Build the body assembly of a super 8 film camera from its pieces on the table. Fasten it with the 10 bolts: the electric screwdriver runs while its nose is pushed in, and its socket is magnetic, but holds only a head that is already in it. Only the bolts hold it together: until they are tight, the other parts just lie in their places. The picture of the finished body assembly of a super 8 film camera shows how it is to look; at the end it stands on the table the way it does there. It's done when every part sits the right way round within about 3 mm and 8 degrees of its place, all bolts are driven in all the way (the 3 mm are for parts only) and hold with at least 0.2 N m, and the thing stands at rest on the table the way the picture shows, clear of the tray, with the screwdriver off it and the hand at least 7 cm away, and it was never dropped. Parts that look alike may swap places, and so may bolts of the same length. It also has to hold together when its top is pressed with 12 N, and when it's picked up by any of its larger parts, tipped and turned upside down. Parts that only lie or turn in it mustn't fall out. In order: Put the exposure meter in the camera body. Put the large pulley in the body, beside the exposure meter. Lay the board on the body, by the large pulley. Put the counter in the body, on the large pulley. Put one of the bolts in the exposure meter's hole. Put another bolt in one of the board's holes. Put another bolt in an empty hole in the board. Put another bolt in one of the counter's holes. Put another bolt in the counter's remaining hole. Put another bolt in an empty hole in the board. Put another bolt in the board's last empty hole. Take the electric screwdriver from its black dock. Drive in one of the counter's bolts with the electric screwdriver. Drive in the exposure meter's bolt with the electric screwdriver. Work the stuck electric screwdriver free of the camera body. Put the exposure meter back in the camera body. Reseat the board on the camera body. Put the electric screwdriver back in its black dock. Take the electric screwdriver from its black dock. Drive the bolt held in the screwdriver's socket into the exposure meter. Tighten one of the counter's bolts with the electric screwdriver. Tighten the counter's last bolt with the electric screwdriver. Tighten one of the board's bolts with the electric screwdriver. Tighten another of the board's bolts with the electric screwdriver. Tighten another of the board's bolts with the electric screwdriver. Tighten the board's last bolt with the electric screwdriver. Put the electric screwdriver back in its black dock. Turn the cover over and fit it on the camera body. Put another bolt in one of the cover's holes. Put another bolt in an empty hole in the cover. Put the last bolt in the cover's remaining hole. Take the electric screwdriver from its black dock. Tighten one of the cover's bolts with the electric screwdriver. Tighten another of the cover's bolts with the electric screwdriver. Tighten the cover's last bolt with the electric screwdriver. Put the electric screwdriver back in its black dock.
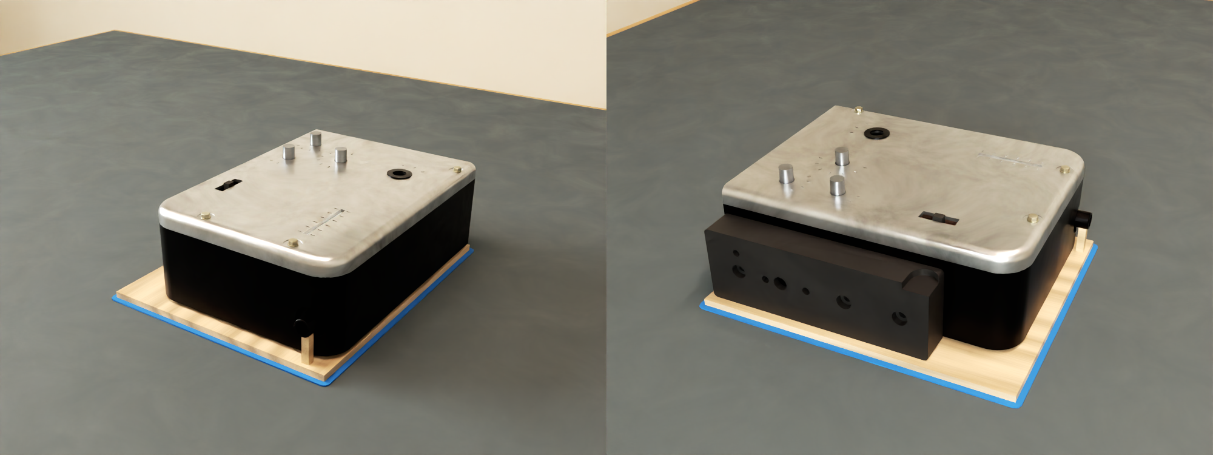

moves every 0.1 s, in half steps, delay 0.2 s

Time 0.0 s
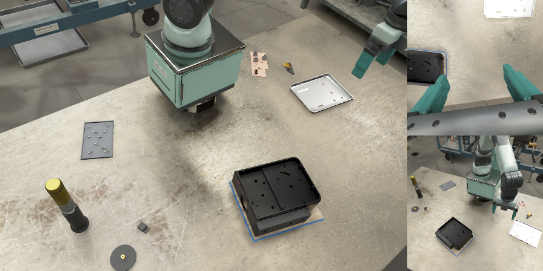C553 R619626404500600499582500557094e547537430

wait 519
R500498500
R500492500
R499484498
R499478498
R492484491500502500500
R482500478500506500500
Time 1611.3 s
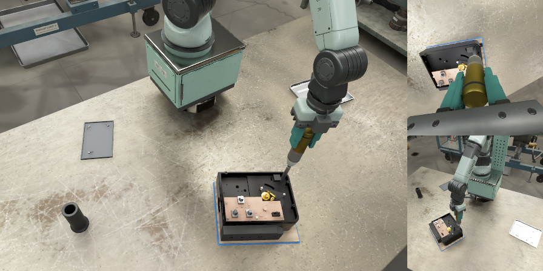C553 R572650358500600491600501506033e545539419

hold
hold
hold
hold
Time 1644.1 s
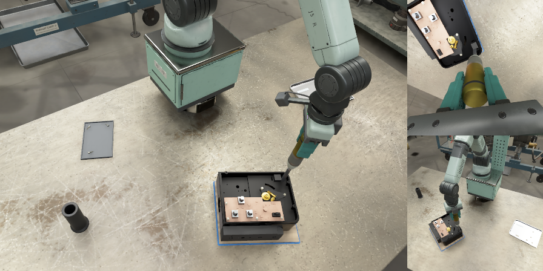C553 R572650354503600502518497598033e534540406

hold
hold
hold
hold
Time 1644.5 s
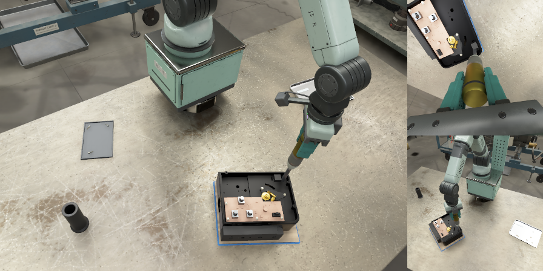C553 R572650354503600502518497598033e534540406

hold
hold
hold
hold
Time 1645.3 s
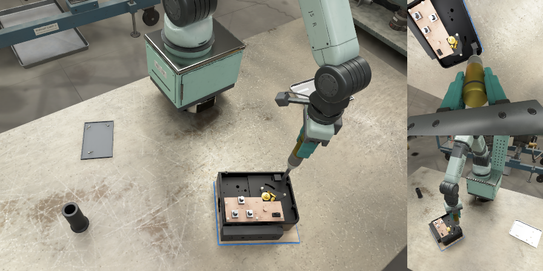C553 R572650354503600502518498598033e534540406

hold
hold
hold
hold
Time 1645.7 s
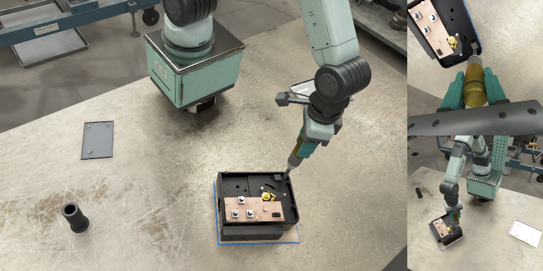C553 R572650354503600502518497598033e534540406

hold
hold
hold
hold
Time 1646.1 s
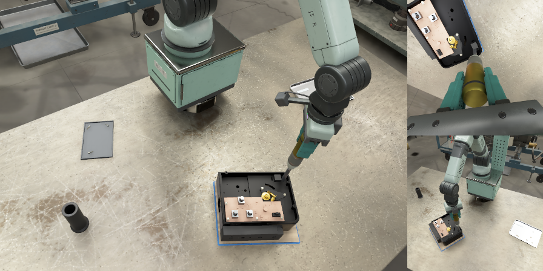C553 R572650354503600502518497598033e534540406

hold
hold
hold
hold
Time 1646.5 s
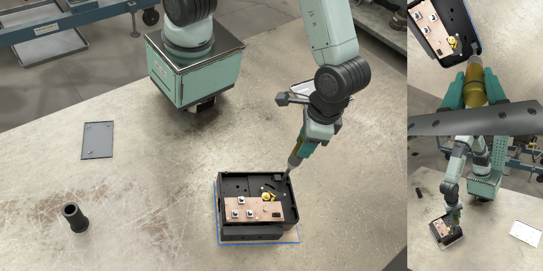C553 R572649354503600502518498598033e534540406

hold
hold
hold
hold
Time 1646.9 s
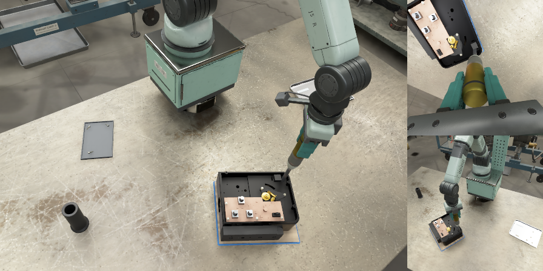C553 R572650354503600502518498598033e534540406

hold
hold
hold
hold
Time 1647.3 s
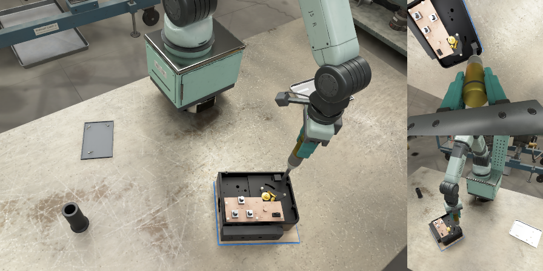C553 R572650354503600502518498598033e534540406

hold
hold
hold
hold
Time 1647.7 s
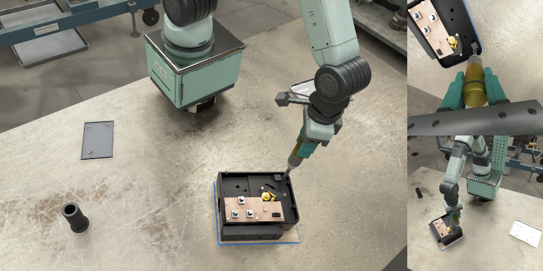C553 R572650354503600502518497598033e534540406

hold
hold
hold
hold
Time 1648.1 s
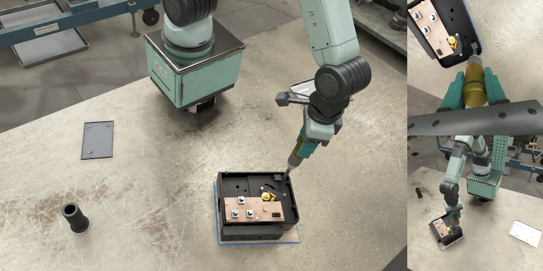C553 R572650354503600502518498598033e534540406

hold
hold
hold
hold
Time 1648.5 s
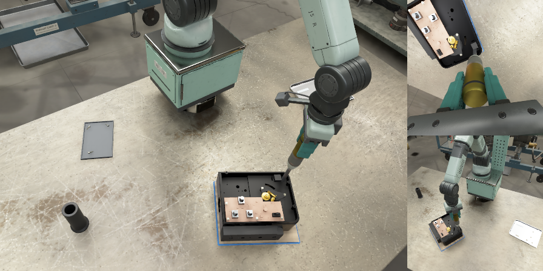C553 R572650354503600502518498598033e534540406

hold
hold
hold
hold
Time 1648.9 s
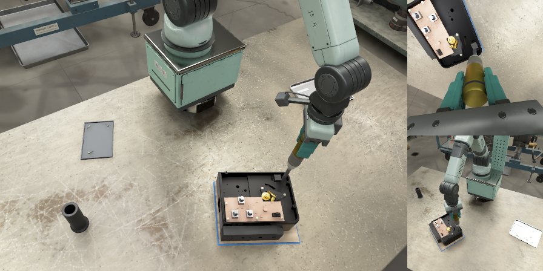C553 R572650354503600502518498598033e534540406

hold
hold
hold
hold
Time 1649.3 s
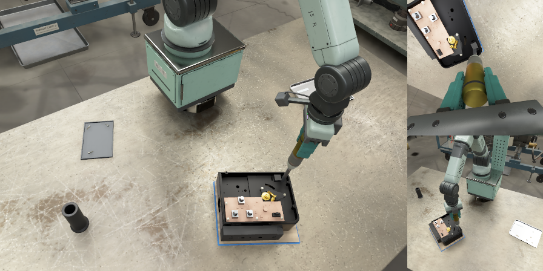C553 R572650354503600502518497598033e534540406

hold
hold
hold
hold
